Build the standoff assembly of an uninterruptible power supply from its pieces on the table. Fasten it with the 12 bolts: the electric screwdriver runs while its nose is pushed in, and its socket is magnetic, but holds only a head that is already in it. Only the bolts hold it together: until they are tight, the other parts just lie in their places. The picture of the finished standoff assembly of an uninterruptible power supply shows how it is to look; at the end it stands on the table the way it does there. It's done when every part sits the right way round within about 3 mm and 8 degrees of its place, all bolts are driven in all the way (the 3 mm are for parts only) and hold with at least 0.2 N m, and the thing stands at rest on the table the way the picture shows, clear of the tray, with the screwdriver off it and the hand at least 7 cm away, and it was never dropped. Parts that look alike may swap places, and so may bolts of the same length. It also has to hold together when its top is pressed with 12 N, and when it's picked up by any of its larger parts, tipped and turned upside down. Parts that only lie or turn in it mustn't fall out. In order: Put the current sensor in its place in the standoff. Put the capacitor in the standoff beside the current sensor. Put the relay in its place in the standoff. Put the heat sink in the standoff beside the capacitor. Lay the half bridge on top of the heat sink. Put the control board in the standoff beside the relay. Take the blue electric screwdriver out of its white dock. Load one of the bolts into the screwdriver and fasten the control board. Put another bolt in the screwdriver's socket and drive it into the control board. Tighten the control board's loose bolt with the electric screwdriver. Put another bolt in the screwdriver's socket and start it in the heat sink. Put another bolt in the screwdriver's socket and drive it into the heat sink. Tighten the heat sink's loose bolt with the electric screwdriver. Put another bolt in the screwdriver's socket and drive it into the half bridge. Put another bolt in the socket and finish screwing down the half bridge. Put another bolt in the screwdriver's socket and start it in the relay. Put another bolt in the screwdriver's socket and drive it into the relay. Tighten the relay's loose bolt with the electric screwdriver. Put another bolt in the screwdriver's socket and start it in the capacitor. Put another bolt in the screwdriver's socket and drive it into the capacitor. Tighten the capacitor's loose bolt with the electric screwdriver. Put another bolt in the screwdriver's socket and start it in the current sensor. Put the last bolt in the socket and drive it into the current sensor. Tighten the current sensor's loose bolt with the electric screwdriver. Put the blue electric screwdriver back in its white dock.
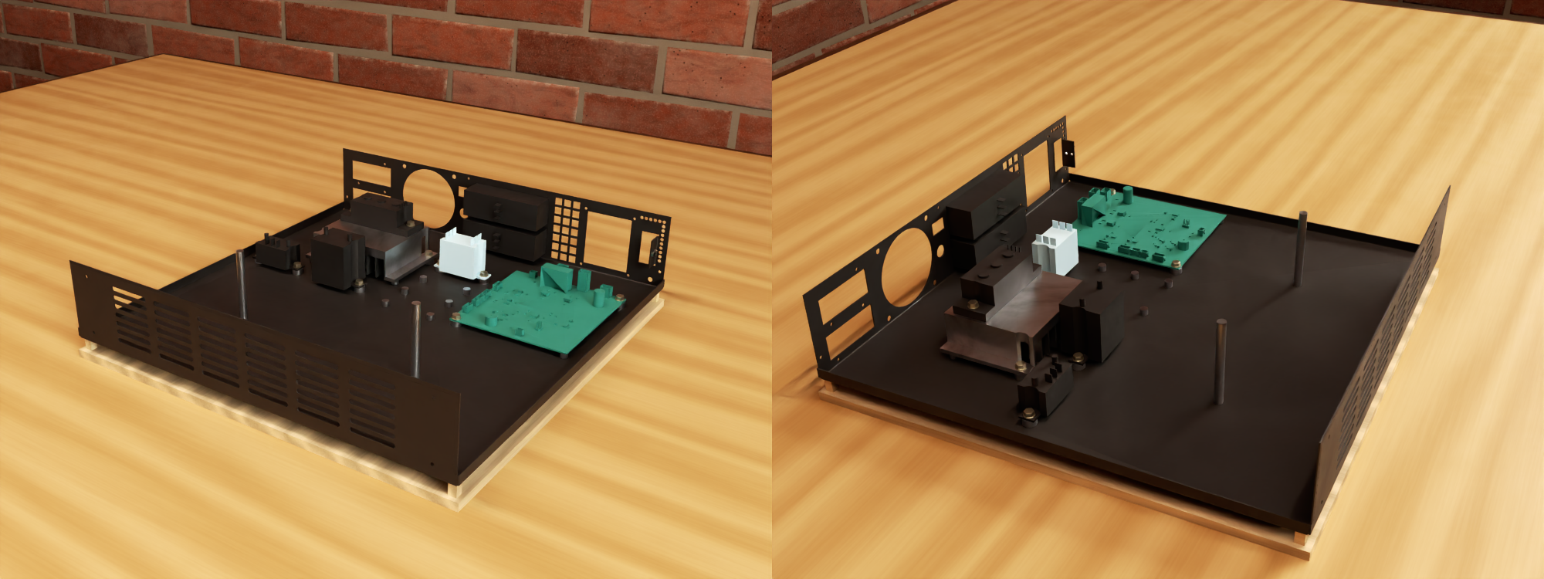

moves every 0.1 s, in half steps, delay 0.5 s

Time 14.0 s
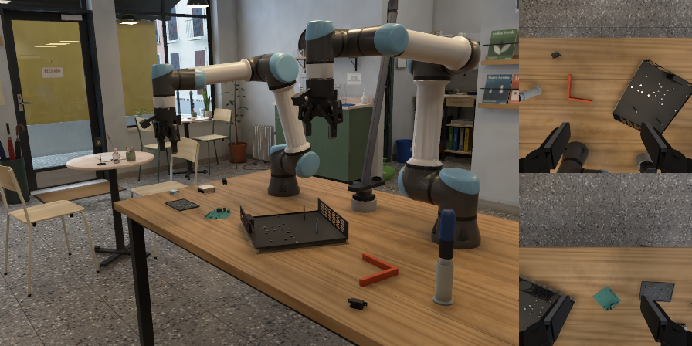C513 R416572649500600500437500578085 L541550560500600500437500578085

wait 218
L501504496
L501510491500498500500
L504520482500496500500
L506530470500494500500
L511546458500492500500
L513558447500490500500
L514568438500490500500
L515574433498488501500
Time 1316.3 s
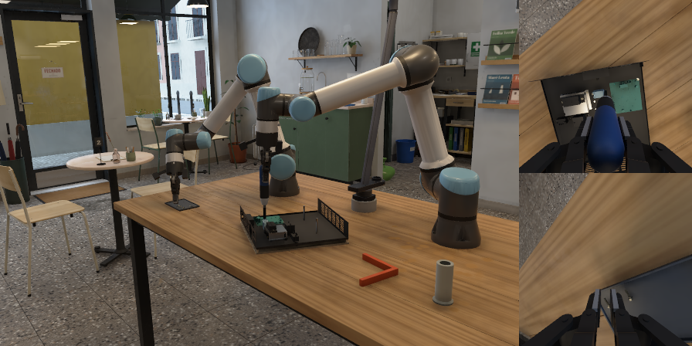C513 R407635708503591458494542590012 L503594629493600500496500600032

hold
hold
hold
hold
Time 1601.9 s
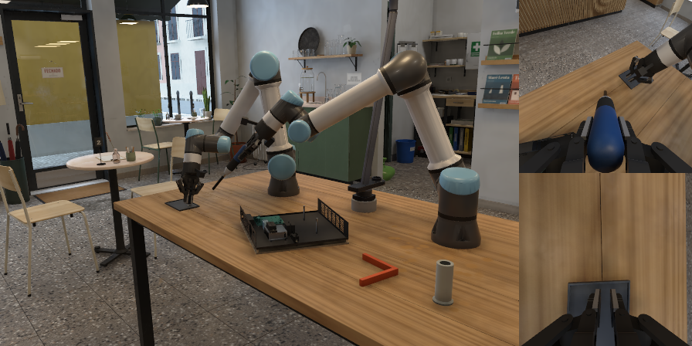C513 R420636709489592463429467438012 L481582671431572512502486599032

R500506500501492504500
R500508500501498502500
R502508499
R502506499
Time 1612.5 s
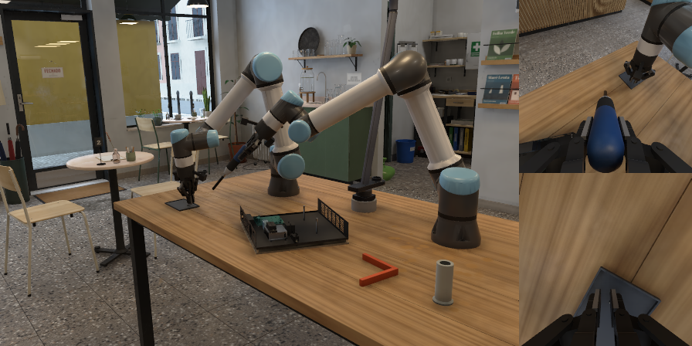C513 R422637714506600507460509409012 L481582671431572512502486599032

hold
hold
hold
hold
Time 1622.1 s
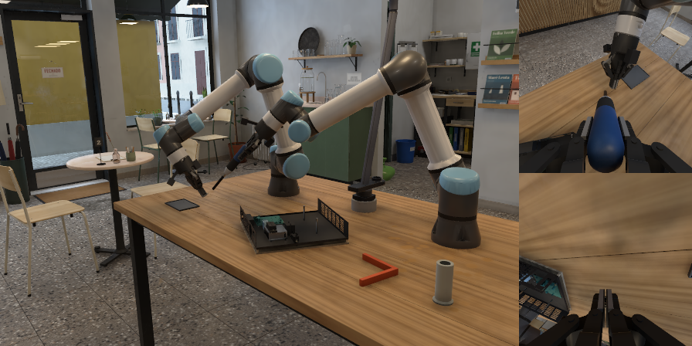C513 R440622684553584490471529591002 L481582671431572512502486599032

R504498494511512494500
R501498497506506498500
R500498500
hold
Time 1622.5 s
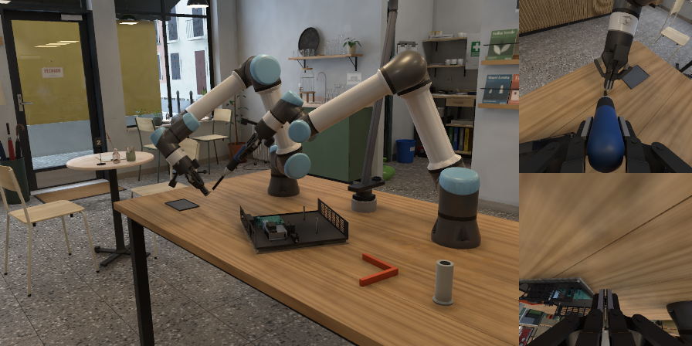C513 R444619679561578488508509599002 L481582671431572512502486599032

hold
hold
hold
hold
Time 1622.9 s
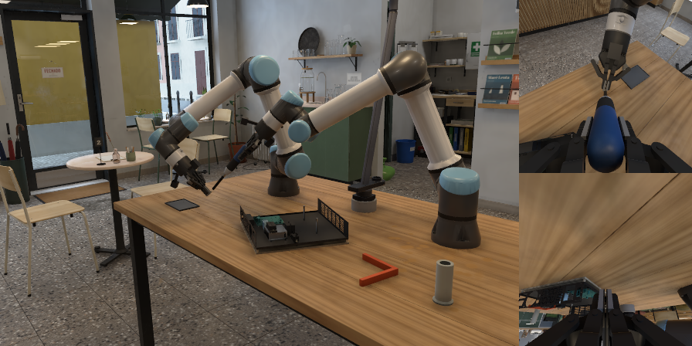C513 R445618677564576488519500598002 L481582671431572512502486599032

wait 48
L496502499
L492506501
L492508501
L494504500
L497502497
hold
L502500499
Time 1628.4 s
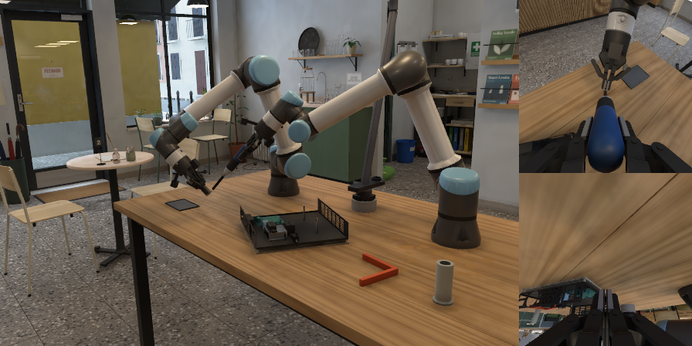C513 R445618677564576488519500598002 L480582671431572512502486599032

L503502501499498503500
L501500502
L499498503
L496496501
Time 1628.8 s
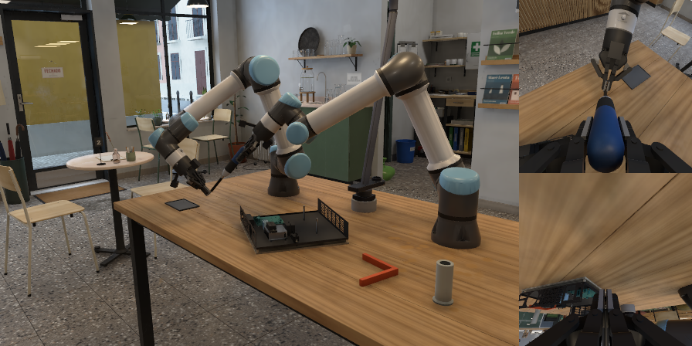C513 R445618677564576488519500598002 L479584671432572512502486599032

L497498499
hold
L499500498
L499502498
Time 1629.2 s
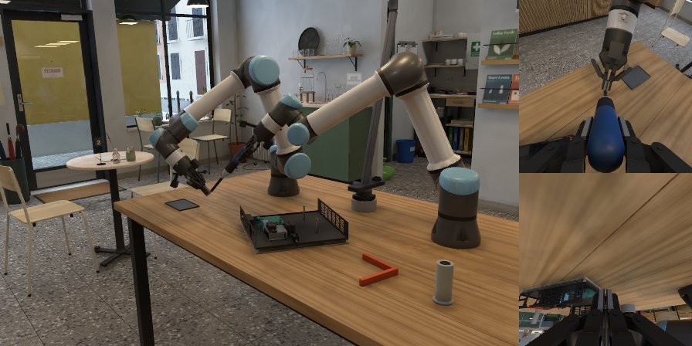C513 R445618677564576488519500598002 L479584671431571512502486599032

L498502501
hold
R502498499499500498500
hold
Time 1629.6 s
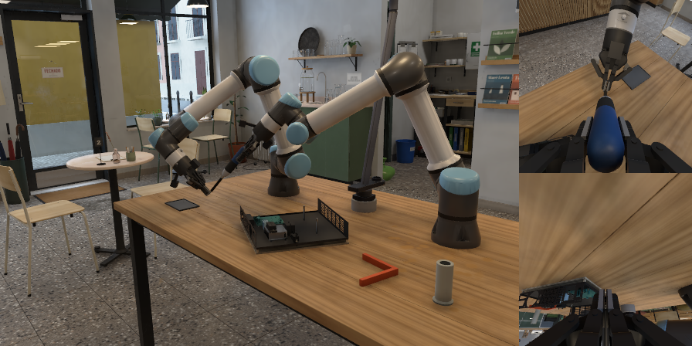C513 R445618677564576488519500598002 L479584671431572512502486599032

hold
hold
hold
hold
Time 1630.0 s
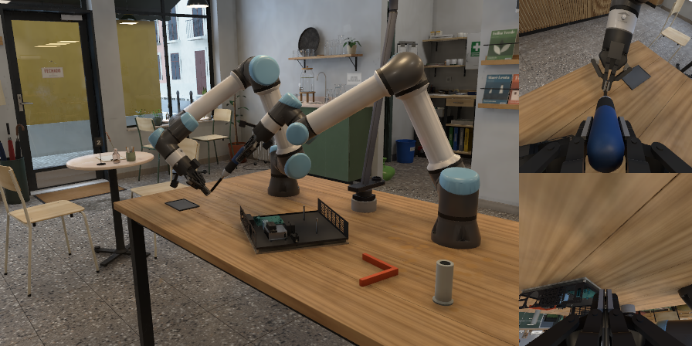C513 R445618677564576488519500598002 L479584671431572512502486599032

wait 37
L496504499
L494506500
L494508500
L494506502
L494506502
hold
L496506499
hold
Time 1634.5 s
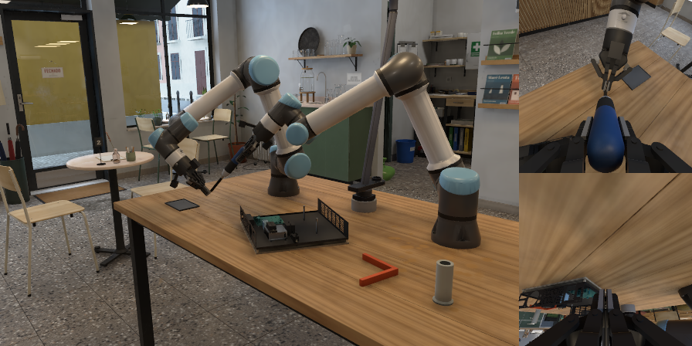C513 R444618677564576488519500598002 L479584671431572512502486599032

L498502501
L500498500
hold
hold
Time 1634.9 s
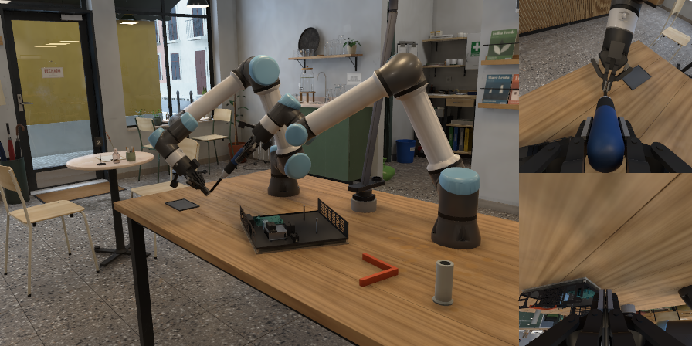C513 R444619677564576488519500598002 L478585671431572512502486599032

hold
hold
hold
hold
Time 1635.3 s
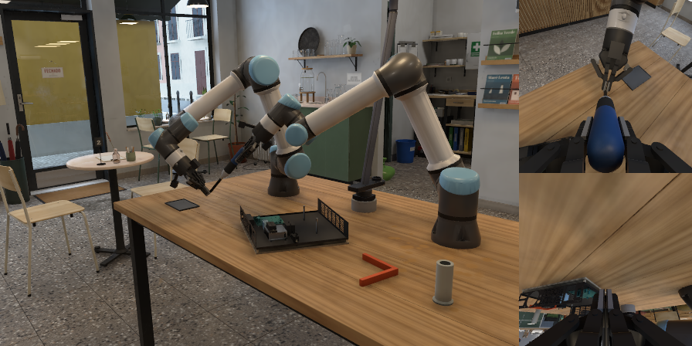C513 R444618677564576488519500598002 L478584671431571512502486599032

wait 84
R502500499500500500514 L500500500
R502500499500500500506
hold
R498498501 L502496499
R496494501 L506492498
R489490506 L511486496500500500500
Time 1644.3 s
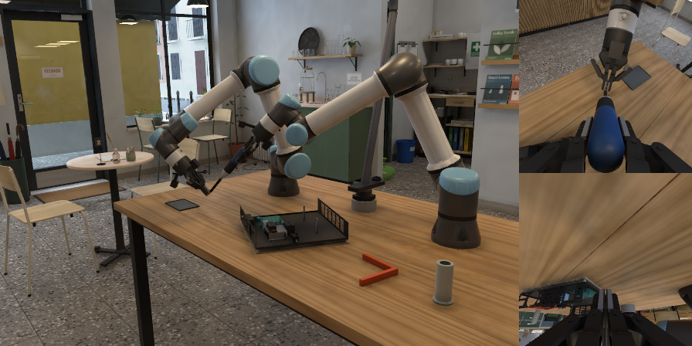C513 R445618677564576488519500598003 L478584671431571512502486599032

R482484510 L516480492499500498500
R479482514 L523472481499500496500
R477480514 L531464468499500492500
R481486513 L537466453498500488500
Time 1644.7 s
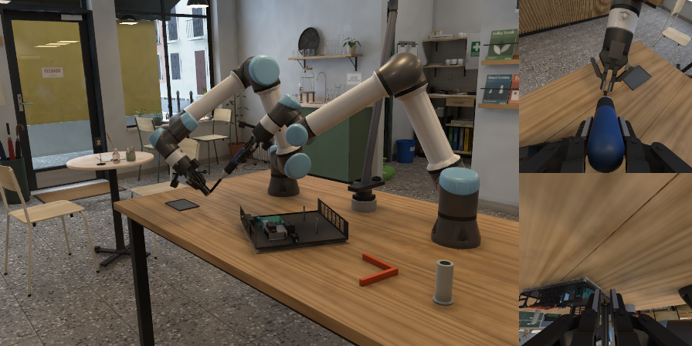C513 R445618677564576488519500598012 L479584671431571511502486599032

R487490511 L543470440497500484500
R492496507 L548478430495500480500
L551484423496500476500
L554494418496500476500
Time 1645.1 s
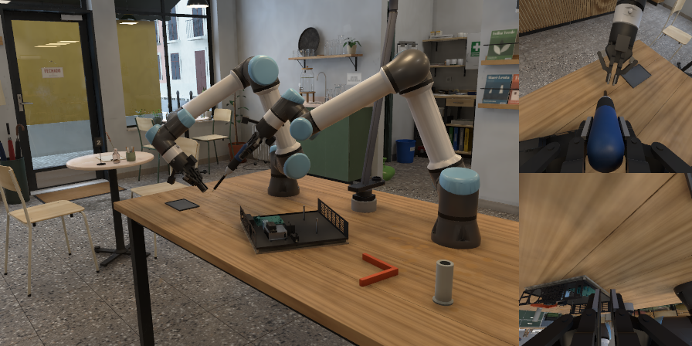C513 R441615680564576487519500598012 L483580668433573511502487599032

L554498413496500476500
L554500411493500475500
L553500416493500475500
L553500416493498475500
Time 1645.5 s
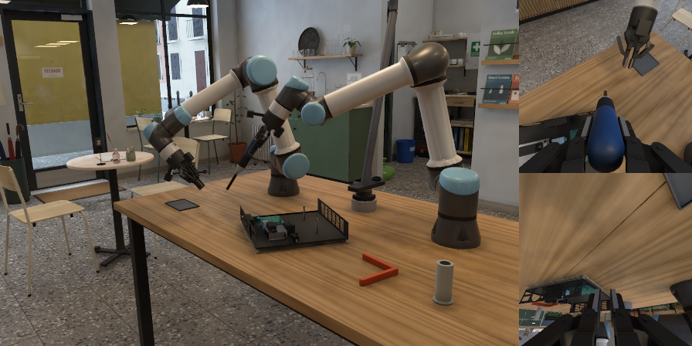C513 R438613682564576487519500598012 L493574654443582509500489599032

L554500413495498474500
L552506414495500474500
L550512419494500477500
L546520427495500479500
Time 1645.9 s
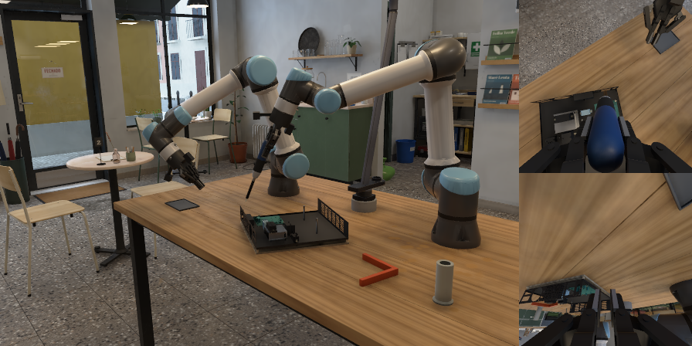C513 R438613682564576487519500598012 L505574636459591506499492600032

L541528435495500480500
L531536449497500484500
L523542462496500489500
L514538478497500492500
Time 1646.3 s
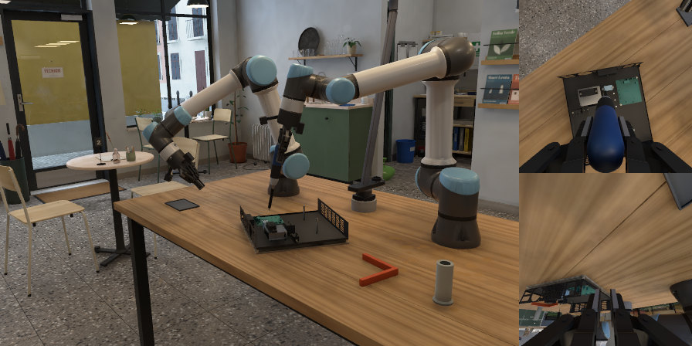C513 R438613682564576487519500598012 L516575617477597503498496600032

L507532489
L501522497
L500512500
L500504500
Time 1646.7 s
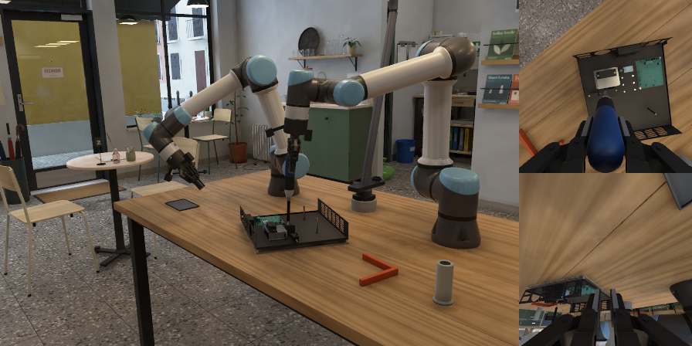C513 R438613682564576487519500598012 L524582604489599501497499600032

L500500500
hold
hold
hold
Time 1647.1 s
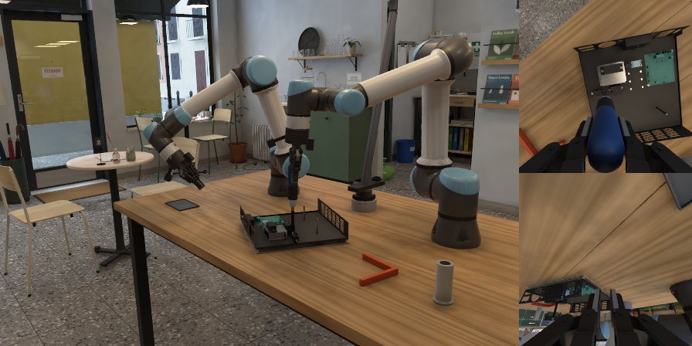C513 R438613682564576488519500598012 L526589602492600500497500600032

hold
hold
hold
hold
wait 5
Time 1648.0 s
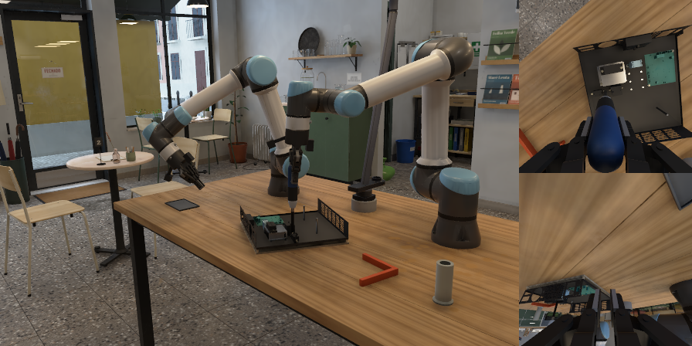C513 R438613682564576488519500598012 L526589602492600500497500600032

hold
hold
hold
hold
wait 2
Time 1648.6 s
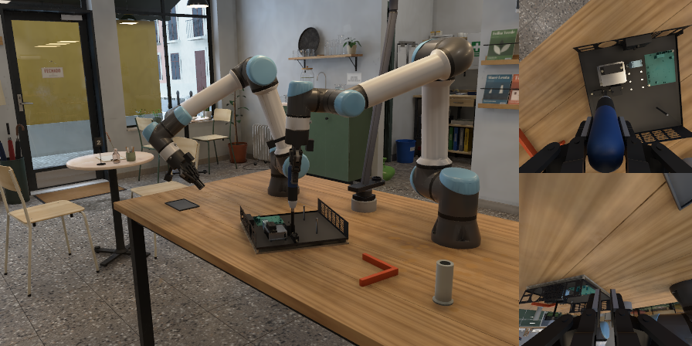C513 R438613682564576488519500598012 L526589602492600500497500600032

hold
hold
hold
hold
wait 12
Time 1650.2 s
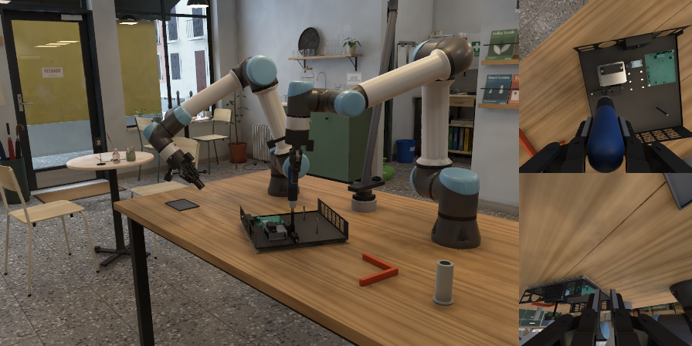C513 R438613682564576488519500598012 L526589602492600500497500600032

hold
hold
hold
hold
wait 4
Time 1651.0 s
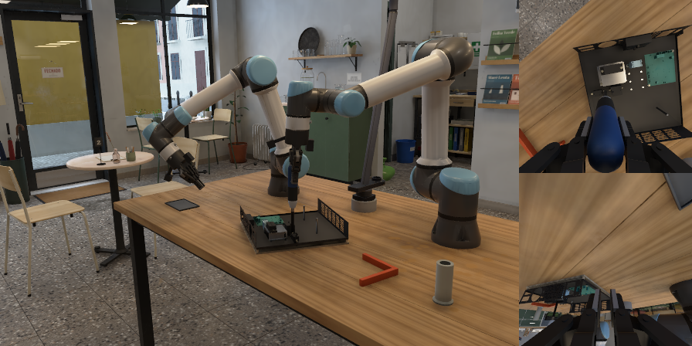C513 R438613682564576488519500598012 L526589602492600500497500600032

hold
hold
hold
hold
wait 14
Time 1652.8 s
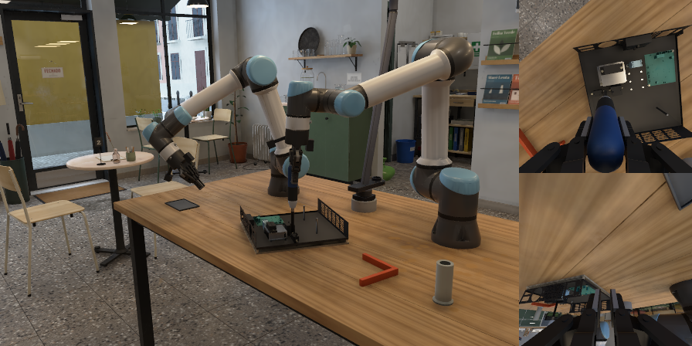C513 R438613682564576488519500598012 L526589602492600500497500600032

hold
hold
hold
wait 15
L501498497
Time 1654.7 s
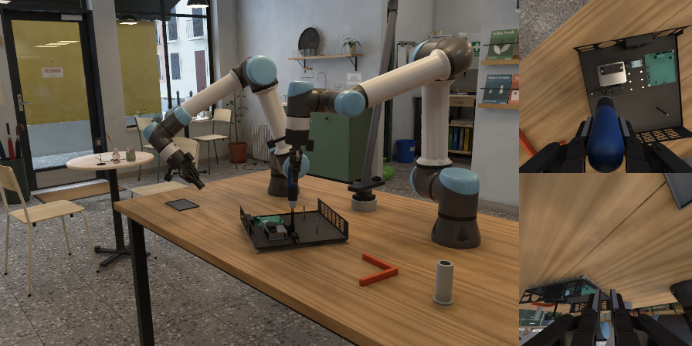C513 R438613682564576488519500598012 L526589602492600500497500600032

L502500493
L504502492
L502502495
L499502498
L500502500
L500502500
L500502500
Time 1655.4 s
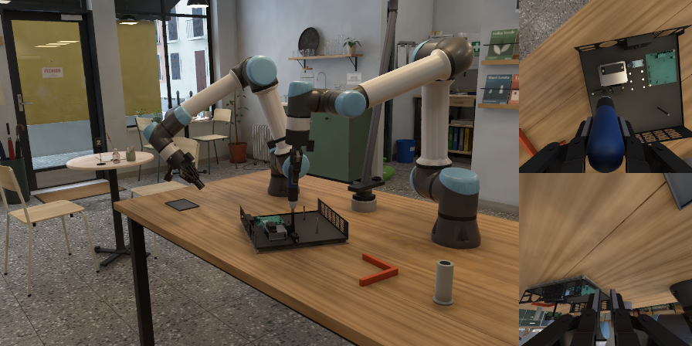C513 R438613682564576488519500598012 L526590601492600500497500600032

L502504499
L502504499
L500502500
L500502500
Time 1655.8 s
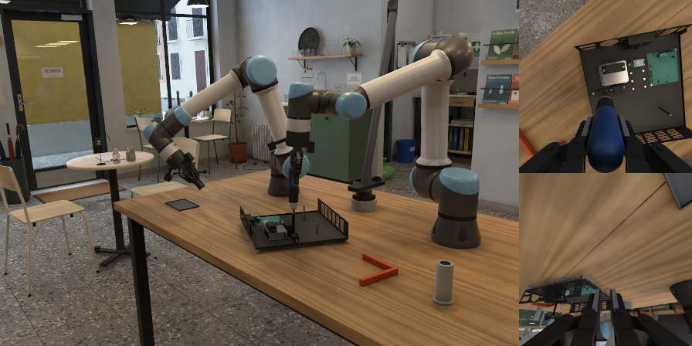C513 R438613682564576488519500598012 L526591601492600500497500600032

L500502500
L500502500
L500502500
L500498500
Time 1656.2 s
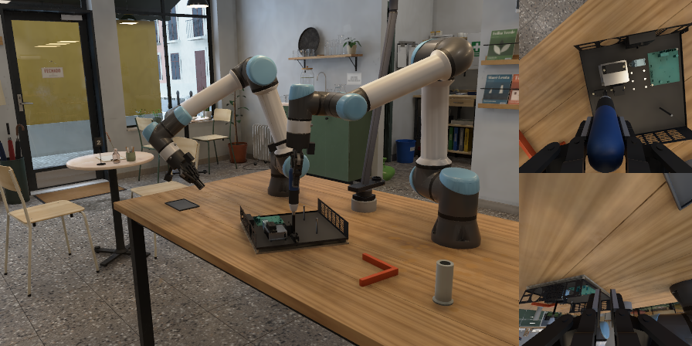C513 R438613682564576488519500598012 L526592601492600500497500600032

hold
hold
hold
hold
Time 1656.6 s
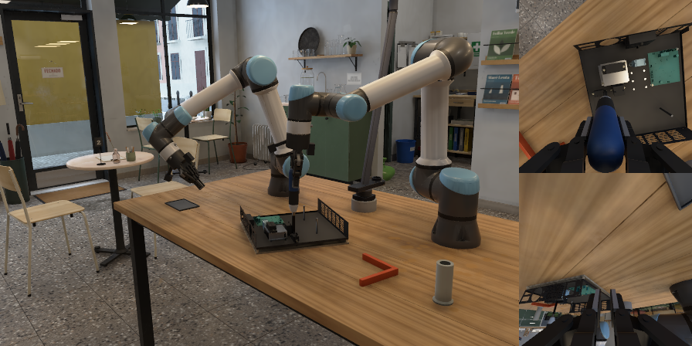C513 R438613682564576488519500598012 L526592601492600500497500600032

hold
hold
hold
hold
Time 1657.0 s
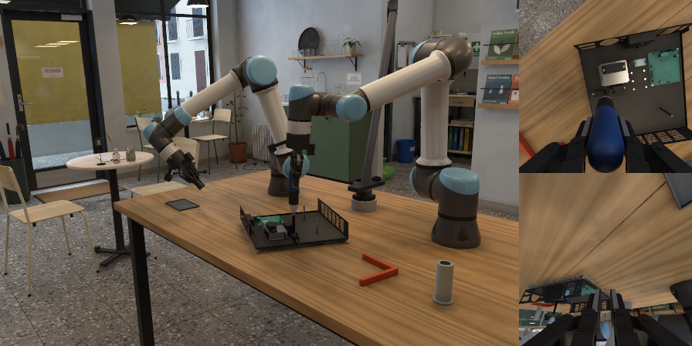C513 R438613682564576488519500598012 L526592601492600500497500600032

hold
hold
hold
hold
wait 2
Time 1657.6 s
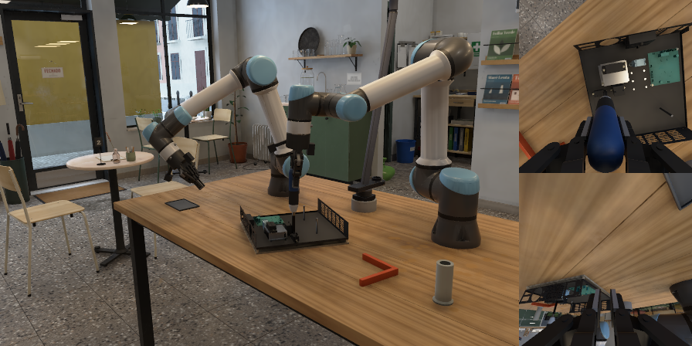C513 R438613682564576488519500598012 L526592601492600500497500600032

hold
hold
hold
hold
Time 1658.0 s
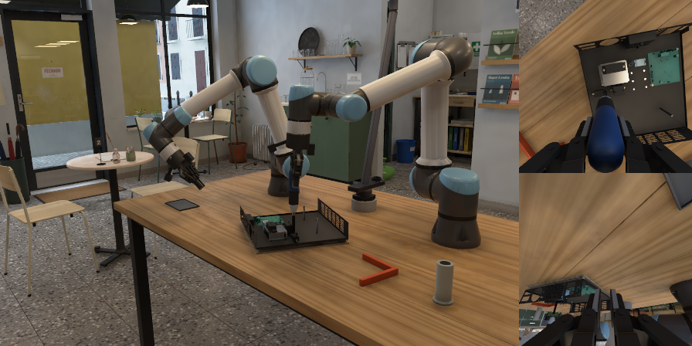C513 R438613682564576488519500598012 L526592601492600500497500600032

hold
hold
hold
hold
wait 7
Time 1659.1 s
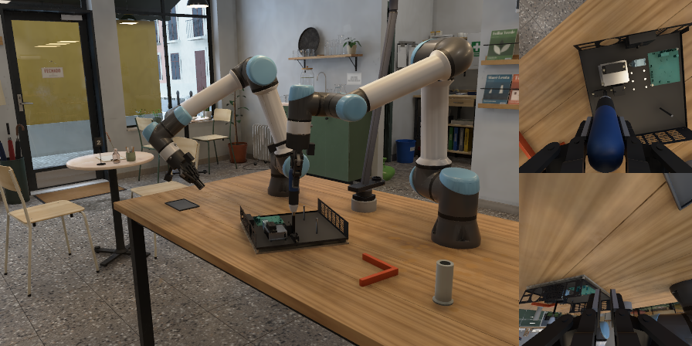C513 R438613682564576488519500598012 L526592601492600500497500600032

hold
hold
hold
hold
